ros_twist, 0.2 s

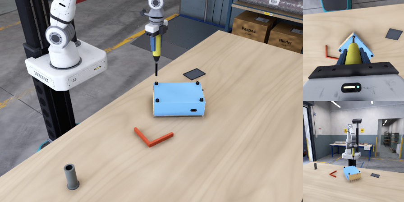R 465 250 308, 0 0 -100, -5 100 0, 38. Base. Camera 1318 -759 978, -53 60 -60, 75 66 0

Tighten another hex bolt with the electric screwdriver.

twist: {linear: {x: 0.004, y: 0.005, z: -0.098}, angular: {x: 0.00, y: 0.00, z: 0.00}}
gripper: {position: 0.028}
cmd_vel: {linear: {x: 0.000, y: 0.000}, angular: {z: 0.00}}
